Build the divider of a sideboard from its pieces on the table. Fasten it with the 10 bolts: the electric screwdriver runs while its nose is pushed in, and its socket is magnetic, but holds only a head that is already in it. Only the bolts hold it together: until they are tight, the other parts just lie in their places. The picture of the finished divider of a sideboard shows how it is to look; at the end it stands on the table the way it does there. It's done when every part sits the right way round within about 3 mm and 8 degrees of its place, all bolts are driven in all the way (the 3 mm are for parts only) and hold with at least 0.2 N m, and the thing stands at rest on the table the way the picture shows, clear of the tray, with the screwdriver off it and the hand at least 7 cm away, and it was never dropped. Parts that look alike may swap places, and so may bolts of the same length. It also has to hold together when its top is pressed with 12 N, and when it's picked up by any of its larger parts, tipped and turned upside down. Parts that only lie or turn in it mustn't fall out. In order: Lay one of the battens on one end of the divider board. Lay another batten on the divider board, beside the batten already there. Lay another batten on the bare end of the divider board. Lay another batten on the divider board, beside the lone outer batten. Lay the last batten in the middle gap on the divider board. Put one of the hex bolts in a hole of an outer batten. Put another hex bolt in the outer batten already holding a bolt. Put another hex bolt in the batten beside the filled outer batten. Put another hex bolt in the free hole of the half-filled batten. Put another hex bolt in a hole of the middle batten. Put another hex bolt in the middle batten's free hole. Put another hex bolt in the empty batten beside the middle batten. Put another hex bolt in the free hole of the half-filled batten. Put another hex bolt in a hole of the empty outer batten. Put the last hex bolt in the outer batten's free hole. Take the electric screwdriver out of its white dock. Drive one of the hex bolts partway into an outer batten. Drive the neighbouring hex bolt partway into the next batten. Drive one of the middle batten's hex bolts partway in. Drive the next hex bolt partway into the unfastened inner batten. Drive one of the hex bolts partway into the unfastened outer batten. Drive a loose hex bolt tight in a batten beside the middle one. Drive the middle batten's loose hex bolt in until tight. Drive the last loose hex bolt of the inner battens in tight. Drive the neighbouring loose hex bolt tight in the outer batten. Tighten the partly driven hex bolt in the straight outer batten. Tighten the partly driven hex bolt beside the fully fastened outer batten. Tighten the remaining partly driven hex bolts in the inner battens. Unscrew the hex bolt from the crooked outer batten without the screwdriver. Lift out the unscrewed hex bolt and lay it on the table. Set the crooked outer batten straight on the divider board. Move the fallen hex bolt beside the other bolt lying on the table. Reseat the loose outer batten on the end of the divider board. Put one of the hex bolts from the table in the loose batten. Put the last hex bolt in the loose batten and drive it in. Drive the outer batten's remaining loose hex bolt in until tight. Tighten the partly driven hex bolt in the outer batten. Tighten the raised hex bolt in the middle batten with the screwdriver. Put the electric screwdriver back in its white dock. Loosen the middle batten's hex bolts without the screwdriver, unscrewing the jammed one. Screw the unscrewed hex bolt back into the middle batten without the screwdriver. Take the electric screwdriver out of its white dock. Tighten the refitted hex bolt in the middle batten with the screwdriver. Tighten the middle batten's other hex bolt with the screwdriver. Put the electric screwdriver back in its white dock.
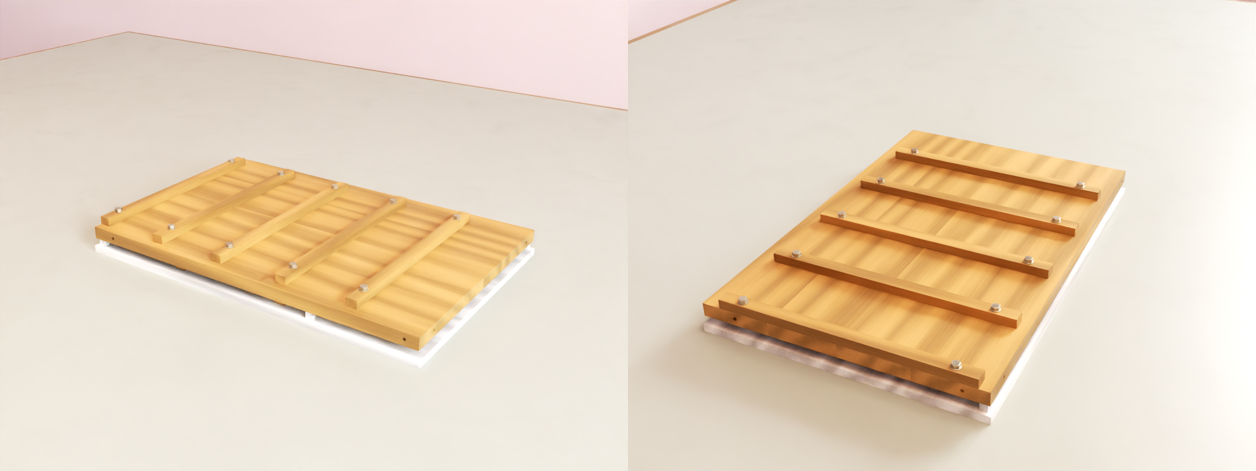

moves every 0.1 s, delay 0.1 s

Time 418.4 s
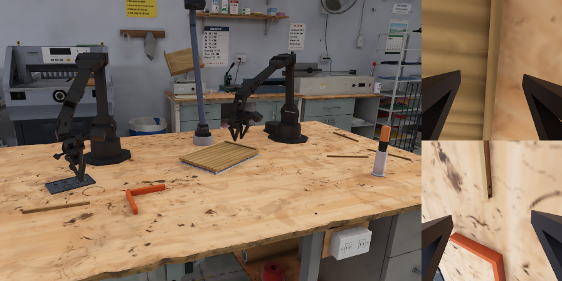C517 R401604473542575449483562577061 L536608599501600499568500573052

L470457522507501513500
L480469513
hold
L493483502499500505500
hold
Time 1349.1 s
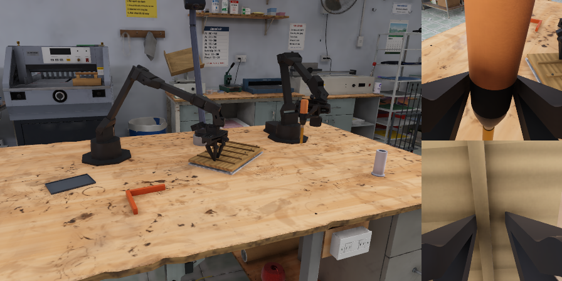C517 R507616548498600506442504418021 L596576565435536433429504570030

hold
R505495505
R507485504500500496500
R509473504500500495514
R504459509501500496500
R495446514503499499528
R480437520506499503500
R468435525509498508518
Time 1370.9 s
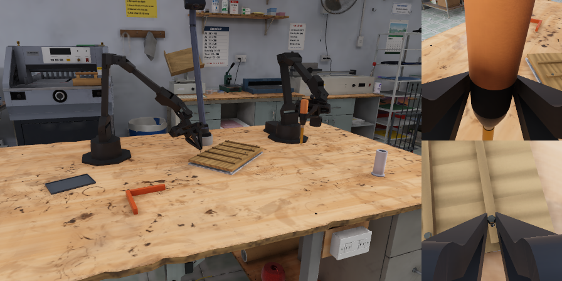C517 R490610556541584464431503428006 L596576565435536433429504570030

R501505498
R501504498500498499500
R502502498
R505499498499499499500
R506498498500500498500
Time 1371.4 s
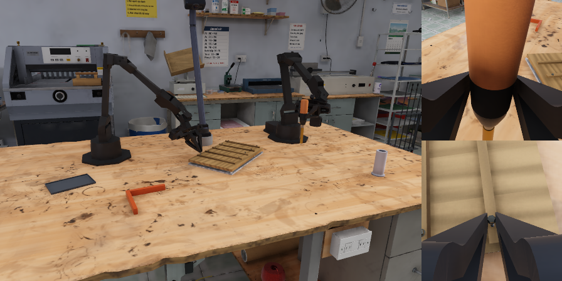C517 R490612556543584465433503426006 L596576565435536433429504570030

R506499498500500498500
R506498499
hold
hold
hold
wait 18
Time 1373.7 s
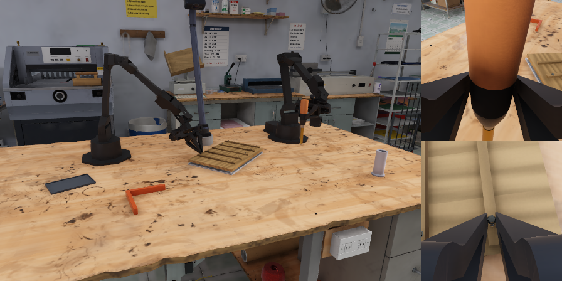C517 R491613556543583465433503425006 L596576565435536433429504570030

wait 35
R506495499500500498514
R506495499500500498508
hold
hold
hold
R504492499
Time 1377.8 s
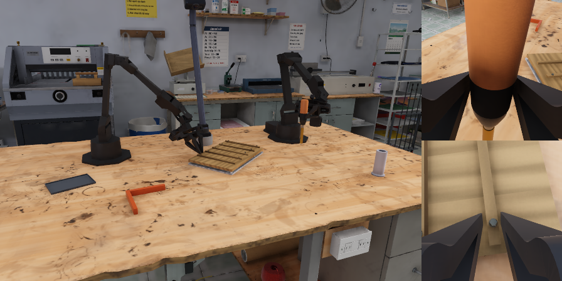C517 R491614556542584465433503425014 L596576565435536433429504570030

R502488500
R500479503500499497505
R499466505500500496506
R496456506503502496500
R491453503506506498500
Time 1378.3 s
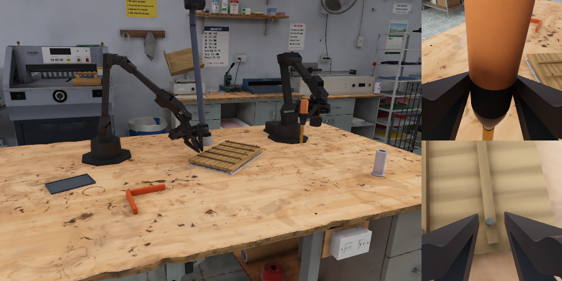C517 R490611556542584465434502425020 L596576565435536433429504570030

R488463495511514500500
R484480484517524503503
R482494475523532504500
R482500470526536504500
R484501469528538503500
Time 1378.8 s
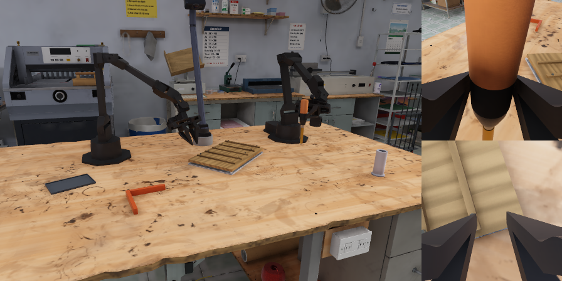C517 R483603554531591471420509441023 L596576565435536433429504570030

R485502470530538502503
R486503470531539501500
R487502469532539499500
R488502468533540498500
R489502466534540496500
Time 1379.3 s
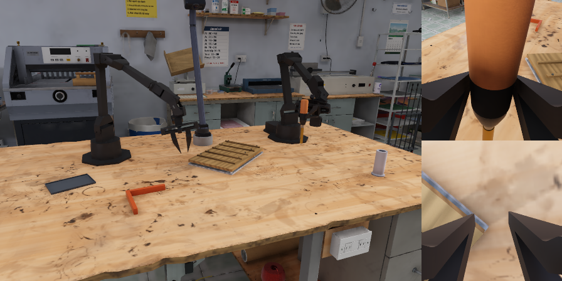C517 R475606541517599498401517496026 L596576565435536433429504570030

R489501464534540494500
R490500463534541492504
R489500463534540490500
R488501465533538489500
R489501471527531490500
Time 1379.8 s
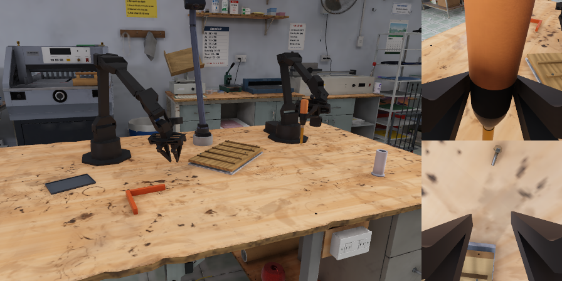C517 R469609528531590531417509556030 L596576565435536433429504570030

R492501481519522493500
R497500491511512495500
hold
hold
hold
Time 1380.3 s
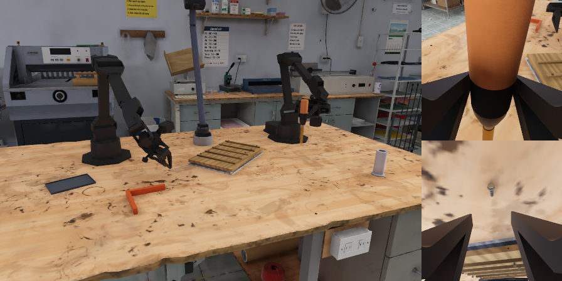C517 R466610520549577541438498578030 L596576565435536433429504570030

hold
hold
hold
hold
hold
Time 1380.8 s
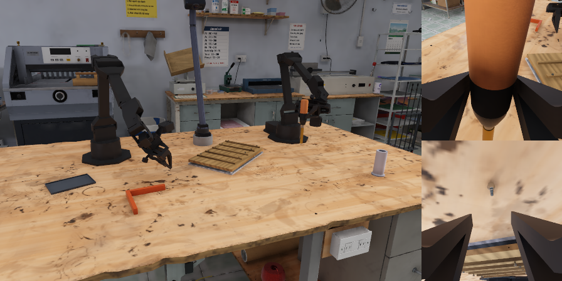C517 R466610520550576541438498579030 L596576565435536433429504570030

hold
hold
hold
hold
hold
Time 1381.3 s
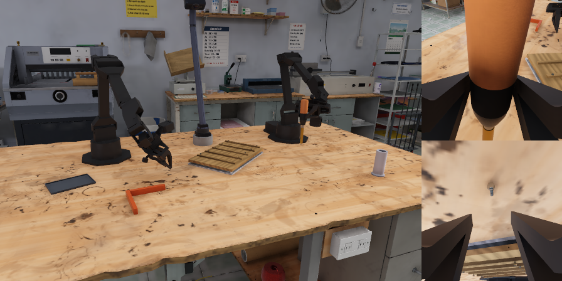C517 R466610520550576541438498579030 L596576565435536433429504570030

hold
hold
hold
hold
hold
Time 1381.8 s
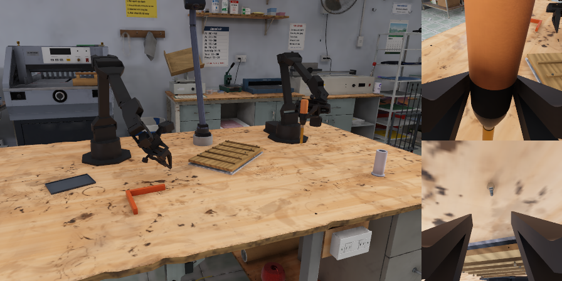C517 R466610520550576541438498579030 L596576565435536433429504570030

hold
R500498499500501500493
R500501499
R500506498500502500488
R500513498499503500500
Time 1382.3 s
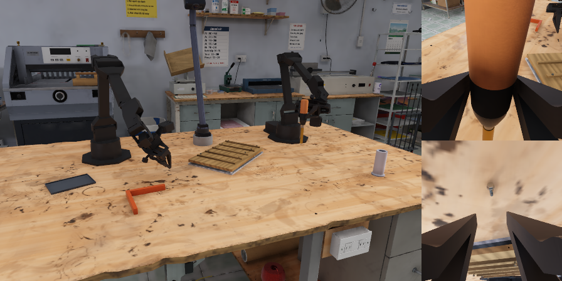C517 R466610520550576541439497579019 L596576565435536433429504570030

R500517498499504500500
R500517498
R501514498
R501510498500502499500
R501506498
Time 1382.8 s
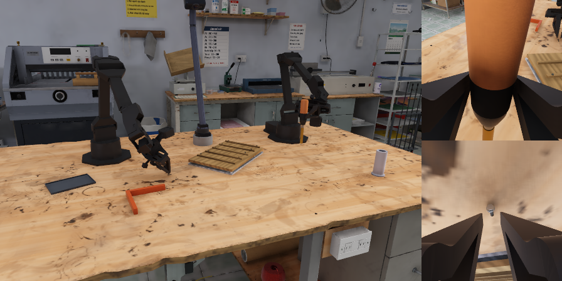C517 R466617520550577539441497581014 L596576565435536433429504570030

R500504499500501500500
R499503499
hold
hold
R499501500499500500486
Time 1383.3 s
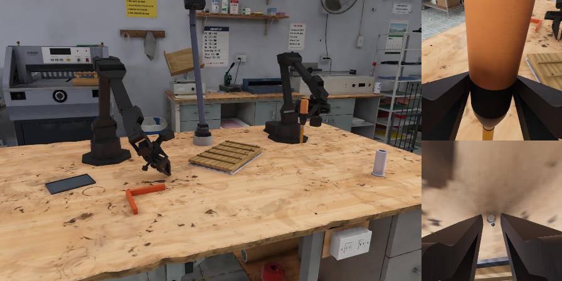C517 R466618519551577539441497581014 L596576565435536433429504570030

hold
hold
hold
hold
hold
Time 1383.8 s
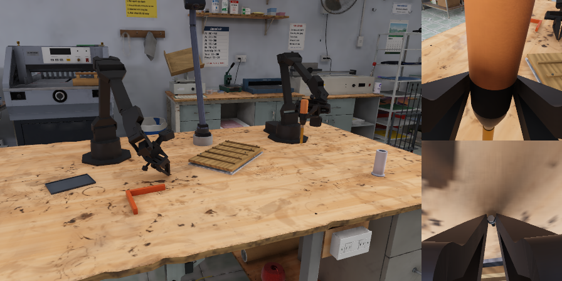C517 R466618519551577539442497581006 L596576565435536433429504570030

hold
hold
hold
hold
hold
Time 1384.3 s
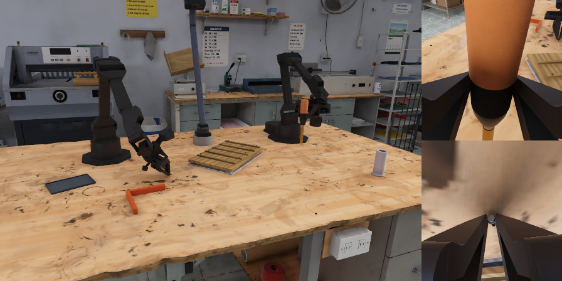C517 R466618519551577539442498581006 L596576565435536433429504570030

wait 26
R500496499499500500500
R503488496498500498500
R505479496497499498500
R505469497496498497500
R512461498490492494500
R520459502482484491500
R530462506474475488500
R538465509469468486500
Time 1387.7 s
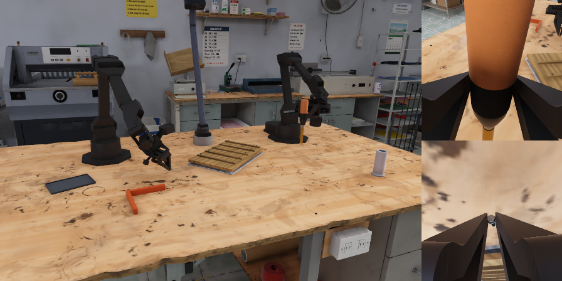C517 R468610520550578537434507575006 L596576565435536433429504570030

R542466510466464485500
R543466510465463484500
R544465510464463483500
R544465510465464483500
R545469510466465483500
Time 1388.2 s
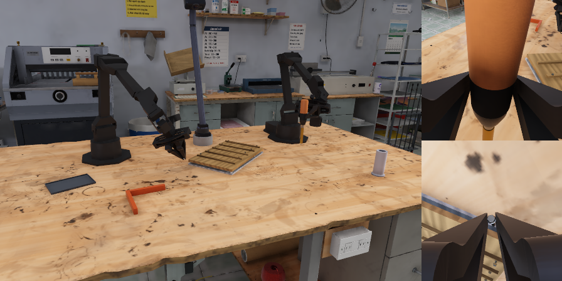C517 R481603525548583529413541529006 L596576565435536433429504570030

R545475510467465485500
R547482510467464486500
R549490511468463487500
R551497512468462488500
R552499512467462488500
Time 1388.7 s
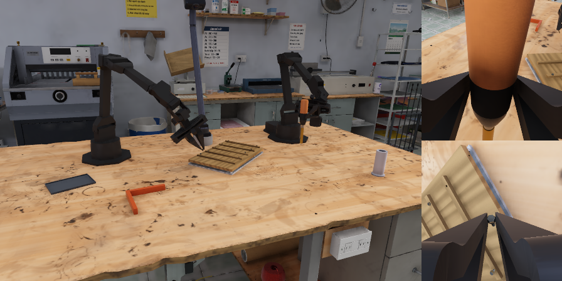C517 R498597530552584518425555463006 L596576565435536433429504570030

R552499512467463488500
R553499512467464488500
R549500511469468489500
R544502509473473491500
R533506506480483493500
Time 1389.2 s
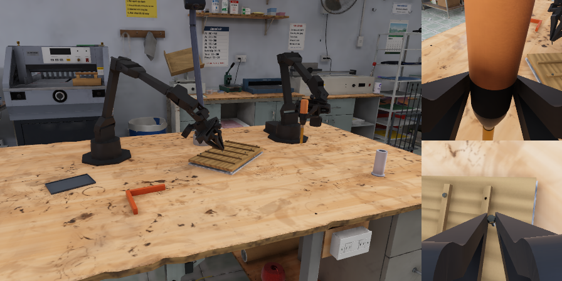C517 R516600536556582510466533412006 L596576565435536433429504570030

R520511503488494496500
R511511501494501498500
R506506499
R503503500
R502499500499501499500
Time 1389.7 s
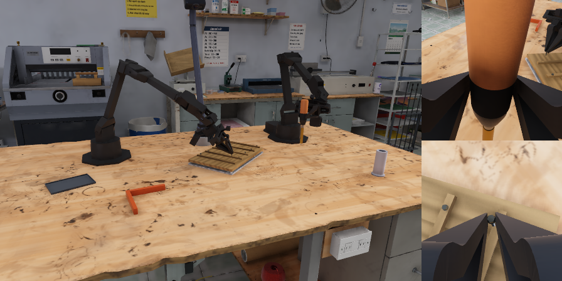C517 R524606538558581503479519404006 L596576565435536433429504570030

hold
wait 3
R502496500
hold
hold
hold
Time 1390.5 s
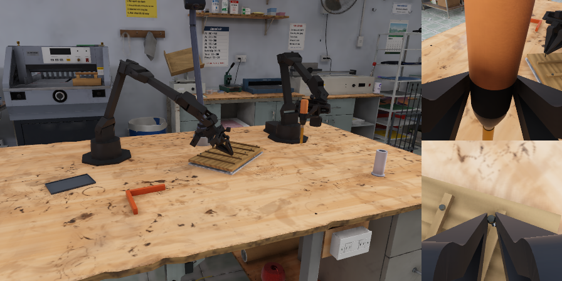C517 R524607538558582502478518404006 L596576565435536433429504570030

hold
R502497500
R502499500499501499500
R502502499499502499500
R501505500499504499500
R501507500499504499500
R501507500
R502505500499502499500
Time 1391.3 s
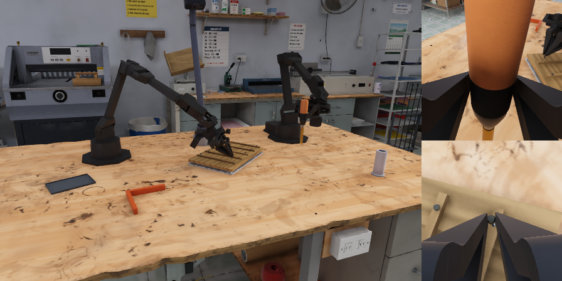C517 R524609537558582500474518405006 L596576565435536433429504570030

R502503500
R503501500
R505497500499501498500
R506495500
R506495500
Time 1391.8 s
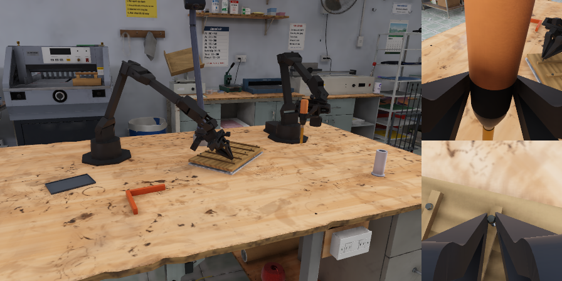C517 R524612537558582498472518406006 L596576565435536433429504570030

R506494499499500498500
hold
hold
R507491499
hold
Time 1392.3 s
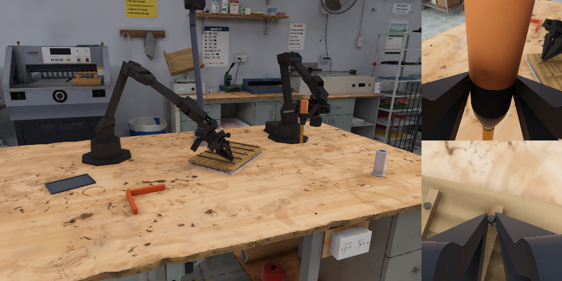C517 R524613537557582498472517406006 L596576565435536433429504570030

hold
hold
hold
hold
hold
